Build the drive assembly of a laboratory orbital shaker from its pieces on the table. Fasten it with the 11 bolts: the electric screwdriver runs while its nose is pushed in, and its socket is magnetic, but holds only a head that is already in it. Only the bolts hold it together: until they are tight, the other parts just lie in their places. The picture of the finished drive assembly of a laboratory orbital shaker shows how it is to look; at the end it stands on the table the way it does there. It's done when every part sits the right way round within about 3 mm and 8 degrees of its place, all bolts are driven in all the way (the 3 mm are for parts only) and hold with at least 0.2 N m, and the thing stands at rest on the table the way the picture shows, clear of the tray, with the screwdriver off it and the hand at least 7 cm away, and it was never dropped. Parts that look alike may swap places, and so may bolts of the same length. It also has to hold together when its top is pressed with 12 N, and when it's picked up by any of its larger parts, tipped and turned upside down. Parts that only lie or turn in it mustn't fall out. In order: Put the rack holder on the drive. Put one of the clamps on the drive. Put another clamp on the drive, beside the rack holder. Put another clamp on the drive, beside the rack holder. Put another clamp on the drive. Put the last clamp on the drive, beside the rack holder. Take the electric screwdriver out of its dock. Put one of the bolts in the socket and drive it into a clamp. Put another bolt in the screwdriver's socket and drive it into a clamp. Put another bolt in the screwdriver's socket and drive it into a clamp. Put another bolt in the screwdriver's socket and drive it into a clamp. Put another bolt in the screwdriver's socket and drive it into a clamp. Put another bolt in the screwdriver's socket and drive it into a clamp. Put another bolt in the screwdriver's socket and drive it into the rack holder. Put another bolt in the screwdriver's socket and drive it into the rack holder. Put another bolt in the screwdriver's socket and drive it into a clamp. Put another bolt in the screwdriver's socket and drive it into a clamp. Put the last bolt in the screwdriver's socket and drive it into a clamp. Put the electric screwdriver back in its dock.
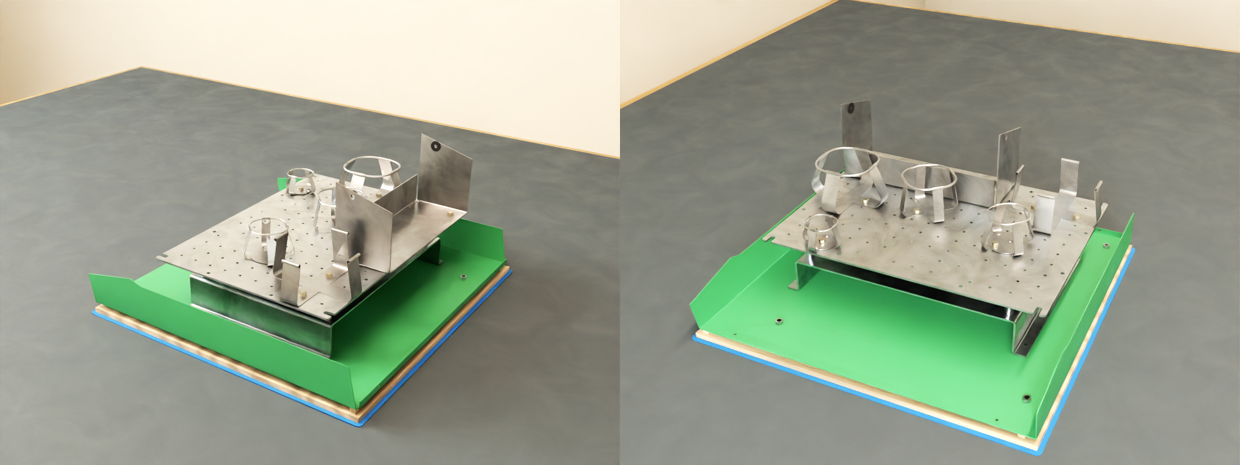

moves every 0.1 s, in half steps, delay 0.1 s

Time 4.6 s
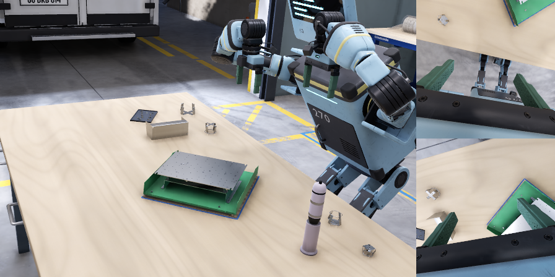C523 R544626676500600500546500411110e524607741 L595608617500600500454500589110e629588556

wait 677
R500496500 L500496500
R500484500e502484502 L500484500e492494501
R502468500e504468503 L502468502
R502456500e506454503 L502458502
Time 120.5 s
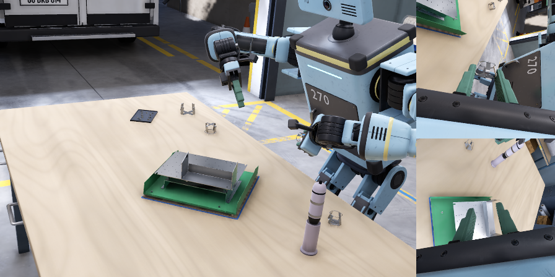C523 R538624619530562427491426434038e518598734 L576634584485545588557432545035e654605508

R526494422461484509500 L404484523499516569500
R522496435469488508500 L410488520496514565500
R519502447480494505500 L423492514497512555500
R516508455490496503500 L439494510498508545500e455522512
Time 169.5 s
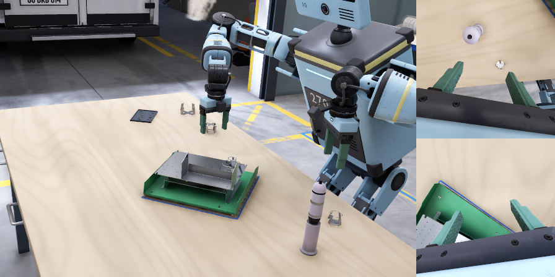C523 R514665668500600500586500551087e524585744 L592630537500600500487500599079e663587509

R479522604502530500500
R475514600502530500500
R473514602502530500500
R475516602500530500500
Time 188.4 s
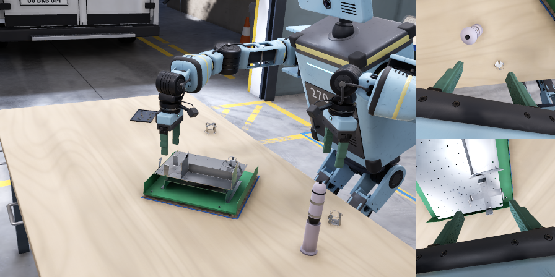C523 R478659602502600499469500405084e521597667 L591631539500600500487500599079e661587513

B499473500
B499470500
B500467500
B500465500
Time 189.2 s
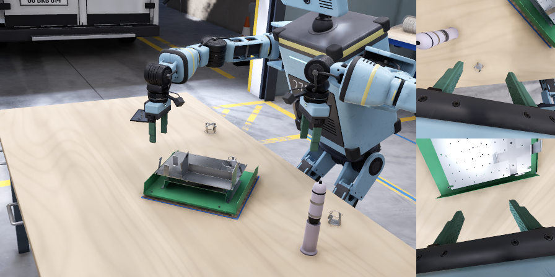C523 R466659627503600499469500405084e508597692 L578631565500600500487500599079e648587538

B500468499
B500471499
B500475500
B499480500
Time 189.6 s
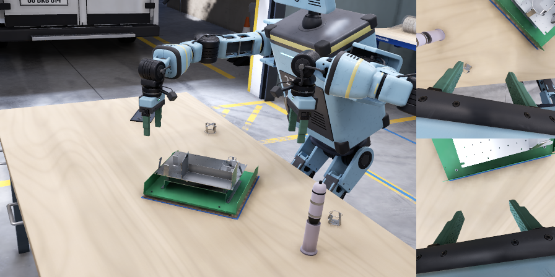C523 R460659640503600499469500405084e502597704 L572631577501600500487500599079e642587549

B499485500
B500490500
hold
hold
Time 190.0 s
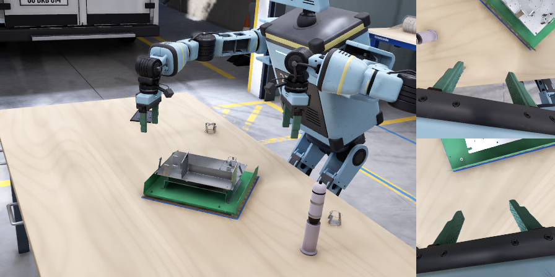C523 R457659645503600499469500405084e500597708 L569630582500600500487500599079e640587554

hold
hold
hold
hold
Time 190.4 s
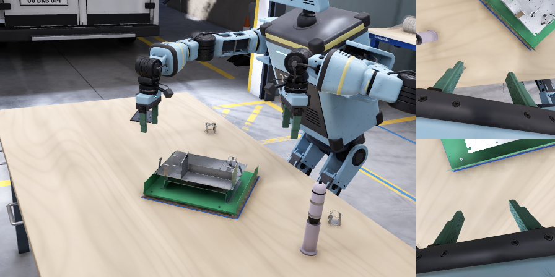C523 R457659645503600499469500405084e500597708 L570631582500600500487500599079e640587553

hold
hold
hold
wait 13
L500500500500500500466
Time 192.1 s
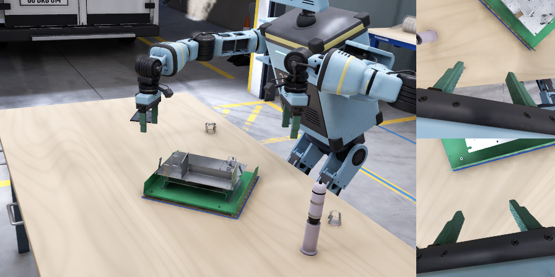C523 R457659645503600499469500405084e500597708 L569631582500600500487500599079e640587554

L504504497500504500500
L511512494500508500500
L525530489500518500500
L538548483500528500500
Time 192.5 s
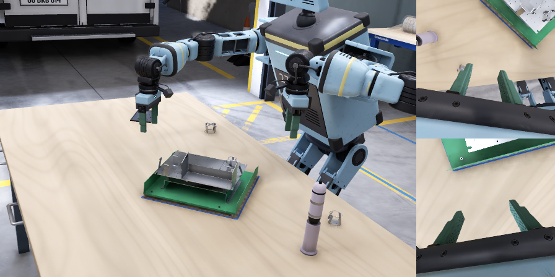C523 R457659645503600499469500405084e500597708 L572634581500600500494500600045e643589554

L549562477500538500500
L559572476500546500500
L565580473500550500500
L563584472500552500500
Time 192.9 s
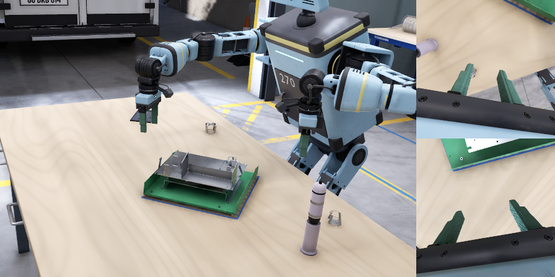C523 R457659645503600499469500405084e500597708 L584649575501600500526500596045e659594557

L561582472498552500500
L563582472498552500500
L563580470500550500500
L558580468500550500500
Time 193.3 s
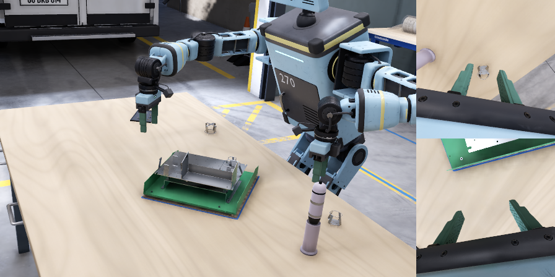C523 R457659645503600499469500405084e500597708 L597667569501600500561500580045e672596563

L555574471500548500500e537504523
Re500500500 L551568473500542500500
L540552479498532502500e522502515
L526532486498520502500
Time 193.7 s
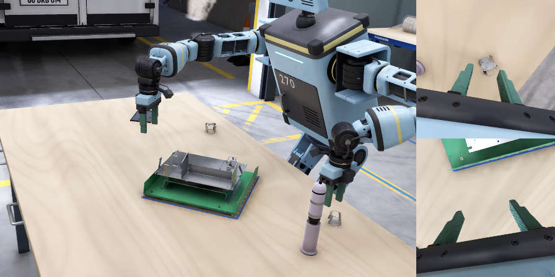C523 R457658644502600498469499405084e500597708 L608681563500600499582501557045e678595567

L515520494500512500500
hold
hold
hold
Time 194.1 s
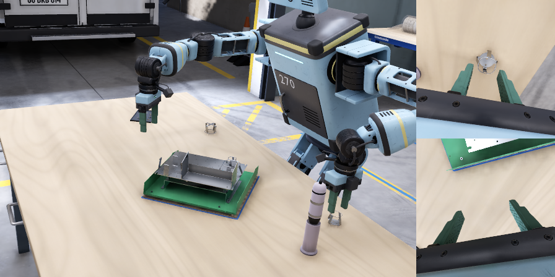C523 R457659645503600499469500405084e500597709 L610684562500600499585501553045e679596568

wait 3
L498506502
L499512504
L501518506
L503522504
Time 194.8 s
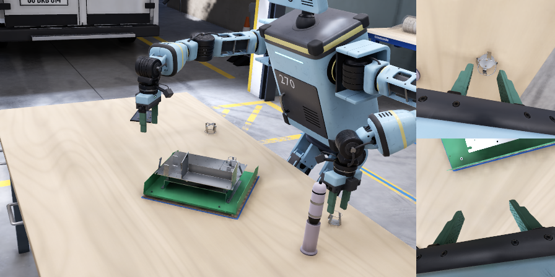C523 R457659645503600499469500405084e500597709 L610685563500600499585501553045e678596567

L502522502
L500516502
L500508502
hold
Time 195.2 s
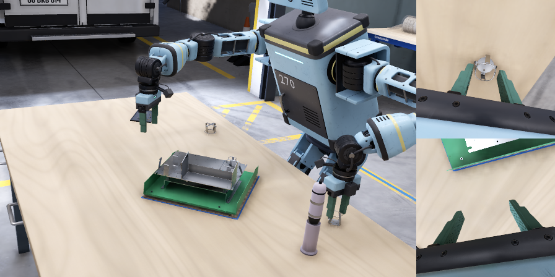C523 R457659645503600499469500405084e500597709 L610689564500600499585500553045e677597566

L500500500
L500500500502500500485
hold
hold
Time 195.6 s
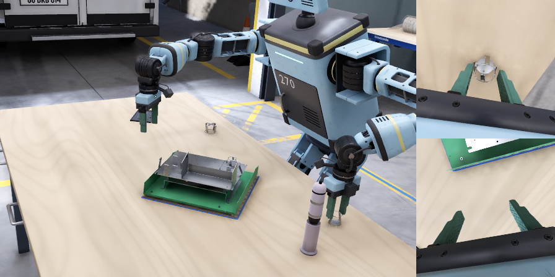C523 R457659645503600499469500405084e500597709 L610690564500600500585500553036e677596566

hold
hold
L500500500500500500491
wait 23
R503498506500504500500 L498494500
R506496515500508500500 L498484500
R510490531500518500500 L496474503500498500500
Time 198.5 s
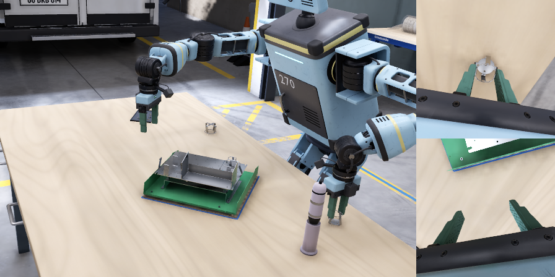C523 R458658646502600499467500406084e498597712 L610689563500600500585500553035e677596566

R518484546500528500500 L493466507
R526478563502538500500 L484464516500494500500
R533476578502546500500 L473466528500488500500
R536474588500552498500 L459464540500482500500
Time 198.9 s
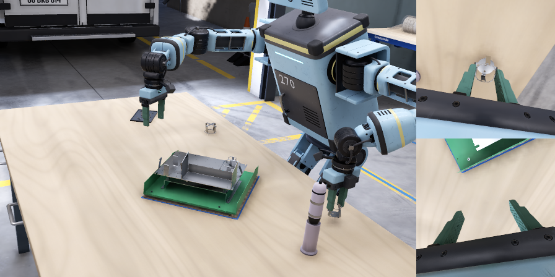C523 R462655657501600499446500416084e492592731 L607682566500600500583500556035e678596567

R538472592500554498500e488470608 L446458551500478500500
R540470590502554498500 L442454562500476500500
R540468588502556498500 L438452569500474500500
R542470591502556498500 L435454569500472498500
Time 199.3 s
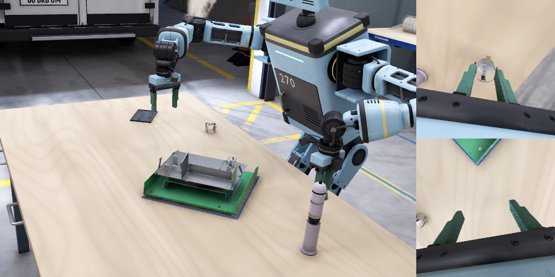C523 R471648676501600499418500443084e491586753 L596672578500600500572501569035e666597560

R542466591502556500500 L430454566500470498500e402498462
R542470591502554498500 L429460558500470500500
R540470592502554498500 L426466552500468500500e392486476
R541474595502554498500 L424470548500468500500
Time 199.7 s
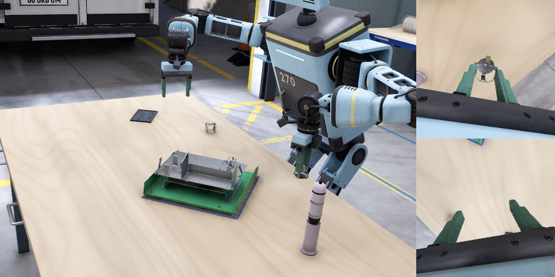C523 R480642696500600499402500481084e495582774 L581663591500600499555501583035e644596554

R541468597502556500500 L415464547500468500500
R539470594502554500500 L411470546500468500500e381484500
R533468584502552498500e545502579 L409476546500466502500
R528472573502546498500 L405480543500466502500
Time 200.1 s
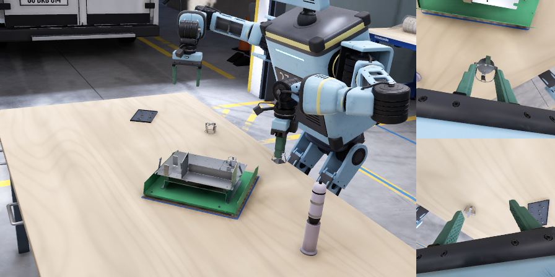C523 R488636716500600499402500521084e505583794 L563657602501600499534501594035e618592554

R522474562500538500500 L402480537500466502500
R516492544502526500500 L403492533500466500500
R510490527500516500500 L399492531500466500500
R506496513 L399498528500468500500
